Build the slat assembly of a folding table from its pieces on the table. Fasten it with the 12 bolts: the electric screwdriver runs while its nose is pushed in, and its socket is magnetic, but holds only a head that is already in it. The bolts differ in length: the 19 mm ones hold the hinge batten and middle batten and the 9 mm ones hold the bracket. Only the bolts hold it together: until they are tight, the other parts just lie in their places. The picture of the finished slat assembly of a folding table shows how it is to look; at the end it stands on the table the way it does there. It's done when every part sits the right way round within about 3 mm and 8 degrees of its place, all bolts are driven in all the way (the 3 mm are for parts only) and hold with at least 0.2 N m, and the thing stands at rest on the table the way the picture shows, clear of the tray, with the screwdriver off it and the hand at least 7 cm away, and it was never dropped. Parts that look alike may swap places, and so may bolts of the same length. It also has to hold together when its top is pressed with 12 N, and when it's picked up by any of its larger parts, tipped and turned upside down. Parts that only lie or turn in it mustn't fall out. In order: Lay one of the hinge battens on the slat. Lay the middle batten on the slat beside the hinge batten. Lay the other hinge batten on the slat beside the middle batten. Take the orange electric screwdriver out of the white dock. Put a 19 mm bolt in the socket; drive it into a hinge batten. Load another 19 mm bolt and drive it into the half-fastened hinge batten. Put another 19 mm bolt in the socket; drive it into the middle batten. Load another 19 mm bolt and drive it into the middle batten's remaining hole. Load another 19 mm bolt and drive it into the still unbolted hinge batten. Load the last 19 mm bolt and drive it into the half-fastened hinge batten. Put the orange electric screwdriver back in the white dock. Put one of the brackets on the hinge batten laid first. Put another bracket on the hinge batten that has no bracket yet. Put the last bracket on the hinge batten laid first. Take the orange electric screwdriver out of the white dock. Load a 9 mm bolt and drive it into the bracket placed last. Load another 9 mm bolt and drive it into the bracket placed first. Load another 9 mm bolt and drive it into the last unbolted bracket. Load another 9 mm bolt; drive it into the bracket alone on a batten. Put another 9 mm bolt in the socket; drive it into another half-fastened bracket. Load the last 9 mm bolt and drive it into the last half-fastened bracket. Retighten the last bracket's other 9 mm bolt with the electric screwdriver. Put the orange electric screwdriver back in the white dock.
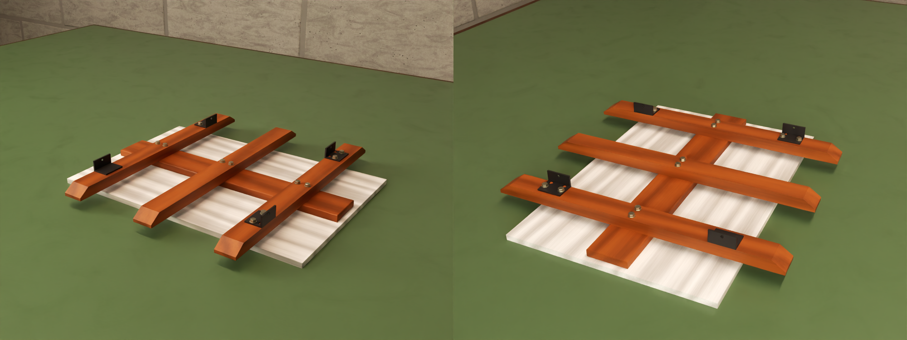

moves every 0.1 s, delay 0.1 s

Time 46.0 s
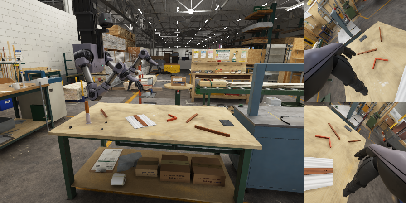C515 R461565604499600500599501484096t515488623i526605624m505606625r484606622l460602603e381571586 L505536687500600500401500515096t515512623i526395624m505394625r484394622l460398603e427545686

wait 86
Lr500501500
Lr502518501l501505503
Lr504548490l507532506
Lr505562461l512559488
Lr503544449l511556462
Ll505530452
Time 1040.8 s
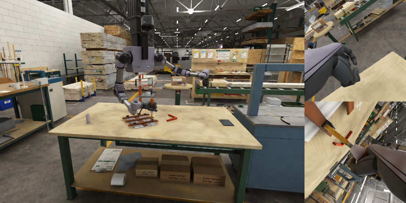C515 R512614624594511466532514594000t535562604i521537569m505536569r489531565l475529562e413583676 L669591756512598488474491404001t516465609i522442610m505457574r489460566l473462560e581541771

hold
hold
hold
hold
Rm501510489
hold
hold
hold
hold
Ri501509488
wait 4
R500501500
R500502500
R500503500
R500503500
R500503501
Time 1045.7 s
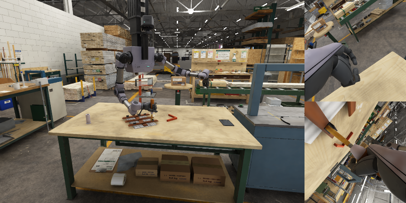C515 R512616624594512467531513594000t535562604i521537569m505536569r489531565l475529562e414583676 L669591755512598488474491404001t516465609i522442610m505457574r489460566l473462560e581541771

Rm501510489
Rm501510489
R499504501m501510489l498511484
Rm501510489r499511488l498511484
R499503501m501510489r499511488l498511484
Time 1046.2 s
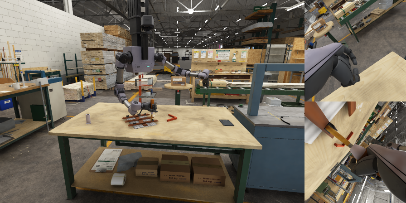C515 R512616624593512467532514594000t535562604i521537569m505536569r489531565l475529562e414583676 L669591755512598488474491404001t516465609i522442610m505457574r489460566l473462560e581541771

Rm501510489r499511488
Rm501510489r499511488
Rm501510489r499511488
Rm501510489r499511488
R499504501m501510489r499511488
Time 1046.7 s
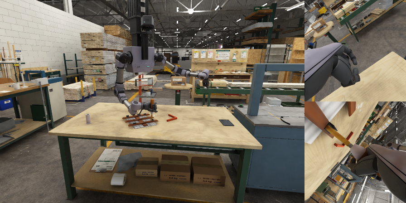C515 R512616624593512467532514594000t535562604i521537569m505536569r489531565l475529562e414583676 L669591755512598488474491404001t516465609i522442610m505457574r489460566l473462560e581541771

Rm501510489r499511488
R499503501m501510489r499511488
Rm501510489r499511488
Rm501510489
Rm501510489
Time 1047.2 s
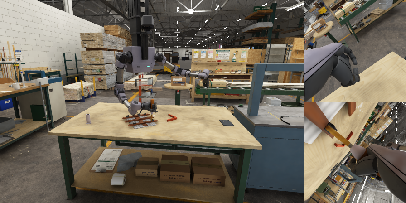C515 R512616624593512466532514594000t535562604i521537569m505536569r489531565l475529562e414583676 L669591756512598488474491404001t516465609i522442610m505457574r489460566l473462560e581541771

R499504501m501510489
Rm501510489
Rm501510489
Rm501510489
Rm501510489
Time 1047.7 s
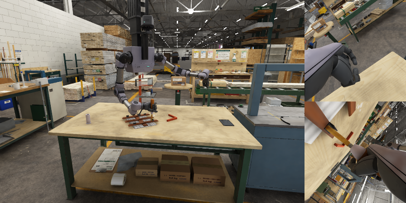C515 R512616624593513466532513594000t535562604i521537569m505536569r489531565l475529562e414583676 L669591755512598488474491404001t516465609i522442610m505457574r489460566l473462560e581541771

Rm501510489
Rm501510489
Rm501510489r499511487
Rm501510489r499511487
Rm501510489r499511487
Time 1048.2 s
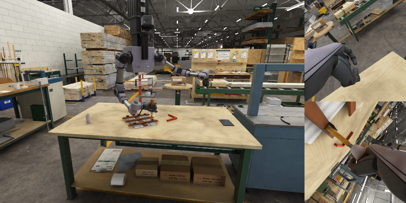C515 R512616624593513466532513594000t535562604i521537569m505536569r489531565l475529562e414583676 L669591755512598488474491404001t516465609i522442610m505457574r489460566l473462560e581541771

Rm501510489
Rm501510489
Rm501510489r499511488
Rm501510489
R500503501499500500500m501510489
